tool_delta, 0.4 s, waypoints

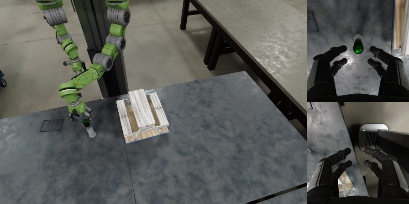R -514 927 971, 2 100 0, -3 0 100, 32, tips 19 -24 147, 18 24 147, -18 24 147, -18 -24 146. L -426 932 617, 0 100 1, 100 0 1, 54, tips 18 36 147, 18 -35 146, -18 -35 146, -18 35 146. Base. Camera 1909, 0 78 62, 100 0 0

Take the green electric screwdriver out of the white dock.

R500500500500500500501t500500499i500501499m500500500r500500500 L500504585500499500503t500501500i500498500m500498500r500502500 B500500500
